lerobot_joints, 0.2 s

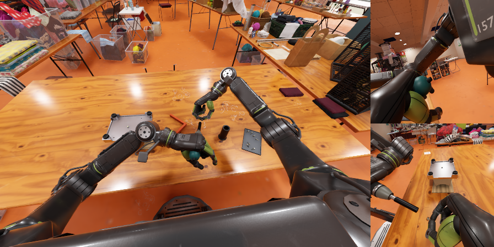R joints 55 28 -41 70 101 -103 -25, 448 -138 166, -64 11 -76, 25 96 -7, 0, tips 19 41 106, 19 54 107, 7 45 62, -10 43 56, -22 42 51. L joints 36 23 -55 117 103 -57 -30, 233 -102 207, -47 -52 -71, 5 79 -61, 20, tips 15 -22 124, 15 -71 125, 6 -44 75, -9 -36 71, -22 -33 68. Torso joints 408. Base. Head -8 52. Camera 99 -11 610, 61 -8 -79, -14 -99 0
{"right_j1.pos": 55.2, "right_j2.pos": 28.5, "right_j3.pos": -40.7, "right_j4.pos": 69.6, "right_j5.pos": 100.7, "right_j6.pos": -103.2, "right_j7.pos": -24.7, "right_grip.pos": 0, "right_thumb_x.pos": 19.1, "right_thumb_y.pos": 40.5, "right_thumb_z.pos": 105.8, "right_index_x.pos": 18.9, "right_index_y.pos": 53.6, "right_index_z.pos": 107.4, "right_middle_x.pos": 6.7, "right_middle_y.pos": 44.7, "right_middle_z.pos": 62.3, "right_ring_x.pos": -9.7, "right_ring_y.pos": 43.0, "right_ring_z.pos": 56.0, "right_little_x.pos": -21.7, "right_little_y.pos": 41.8, "right_little_z.pos": 51.1, "left_j1.pos": 36.0, "left_j2.pos": 22.6, "left_j3.pos": -54.8, "left_j4.pos": 116.7, "left_j5.pos": 102.7, "left_j6.pos": -57.4, "left_j7.pos": -30.4, "left_grip.pos": 21, "left_thumb_x.pos": 15.2, "left_thumb_y.pos": -22.1, "left_thumb_z.pos": 124.2, "left_index_x.pos": 14.8, "left_index_y.pos": -71.5, "left_index_z.pos": 125.2, "left_middle_x.pos": 6.2, "left_middle_y.pos": -43.8, "left_middle_z.pos": 74.5, "left_ring_x.pos": -9.4, "left_ring_y.pos": -36.4, "left_ring_z.pos": 71.0, "left_little_x.pos": -21.9, "left_little_y.pos": -33.3, "left_little_z.pos": 68.3, "t1.pos": 407.9, "forward.pos": 0.0, "left.pos": 0.0, "turn_left.pos": 0.0, "pan.pos": -7.8, "tilt.pos": 51.8}

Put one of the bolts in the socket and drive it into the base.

{"right_j1.pos": 53.6, "right_j2.pos": 29.5, "right_j3.pos": -40.0, "right_j4.pos": 73.8, "right_j5.pos": 101.4, "right_j6.pos": -102.5, "right_j7.pos": -22.1, "right_grip.pos": 0, "right_thumb_x.pos": 20.8, "right_thumb_y.pos": 50.7, "right_thumb_z.pos": 100.6, "right_index_x.pos": 21.1, "right_index_y.pos": 42.4, "right_index_z.pos": 99.5, "right_middle_x.pos": 6.6, "right_middle_y.pos": 44.8, "right_middle_z.pos": 62.7, "right_ring_x.pos": -9.8, "right_ring_y.pos": 43.2, "right_ring_z.pos": 55.7, "right_little_x.pos": -21.5, "right_little_y.pos": 41.8, "right_little_z.pos": 51.6, "left_j1.pos": 36.2, "left_j2.pos": 22.6, "left_j3.pos": -54.9, "left_j4.pos": 116.9, "left_j5.pos": 102.5, "left_j6.pos": -57.5, "left_j7.pos": -30.3, "left_grip.pos": 21, "left_thumb_x.pos": 15.3, "left_thumb_y.pos": -23.3, "left_thumb_z.pos": 123.6, "left_index_x.pos": 14.7, "left_index_y.pos": -71.4, "left_index_z.pos": 125.2, "left_middle_x.pos": 5.8, "left_middle_y.pos": -43.9, "left_middle_z.pos": 73.4, "left_ring_x.pos": -9.5, "left_ring_y.pos": -43.3, "left_ring_z.pos": 62.0, "left_little_x.pos": -20.9, "left_little_y.pos": -40.3, "left_little_z.pos": 50.3, "t1.pos": 408.0, "forward.pos": 0.0, "left.pos": 0.1, "turn_left.pos": 0.0, "pan.pos": -7.8, "tilt.pos": 51.8}
